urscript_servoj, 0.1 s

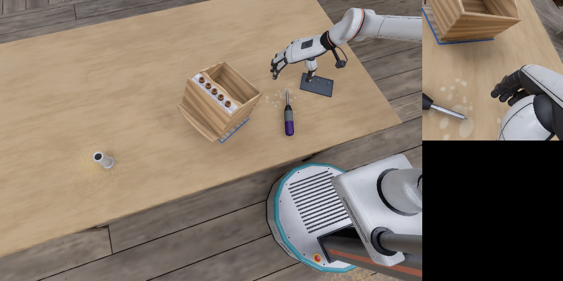R joints -8 23 101 21 46 -83, 632 165 78, -6 -13 -99, 55 82 -15, 119, tips 21 -2 177, 30 137 179, 5 139 178, -18 140 172, -40 138 151. Torso joints 415. Base. Camera 198 706 838, 32 -14 -94, -32 -95 3
servoj([-0.1459, 0.4028, 1.7654, 0.3607, 0.7952, -1.4406])
rq_move(33)
set_thumb([0.021, -0.002, 0.177])
set_index([0.030, 0.137, 0.179])
set_middle([0.005, 0.139, 0.178])
set_ring([-0.018, 0.140, 0.172])
set_little([-0.040, 0.138, 0.151])
set_torso([0.415])
set_base([0.000, 0.000, 0.0000])

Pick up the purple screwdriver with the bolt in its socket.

servoj([-0.1750, 0.3300, 1.8495, 0.3370, 0.6740, -1.1772])
rq_move(68)
set_thumb([0.021, 0.011, 0.177])
set_index([0.030, 0.129, 0.178])
set_middle([0.005, 0.127, 0.178])
set_ring([-0.018, 0.127, 0.172])
set_little([-0.040, 0.130, 0.154])
